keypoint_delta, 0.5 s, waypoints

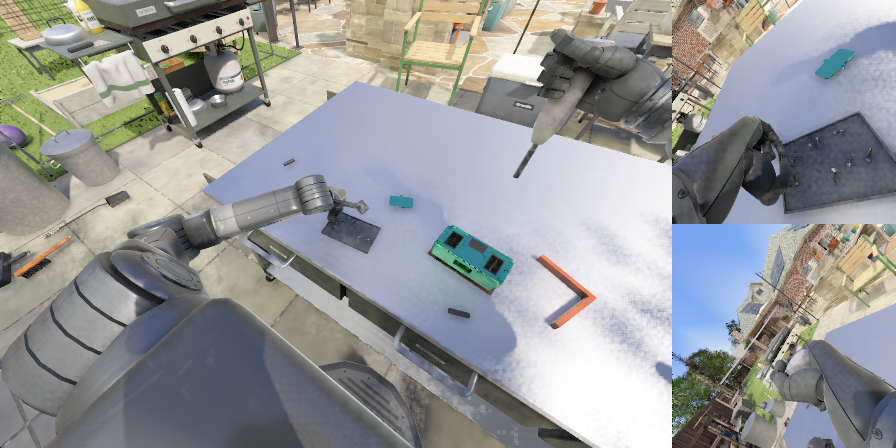R 278 144 398, -97 -9 22, 22 -2 97, 0, tips 36 64 103, 20 35 74, 5 36 75, -9 29 71, -21 28 69. L -16 572 462, -1 100 1, -31 0 -95, 1, tips 17 -35 107, 18 -59 108, 6 -44 74, -10 -40 66, -21 -39 59. Base. Head 36 50. Camera 589, -3 79 61, 100 4 0

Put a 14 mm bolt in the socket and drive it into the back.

R500498500500503500500503500t498510494i499509478m498505476r499510475l499513474 L510519499499499494501499503t500500500i500500500m500500500r500500499l500500500 B500500500
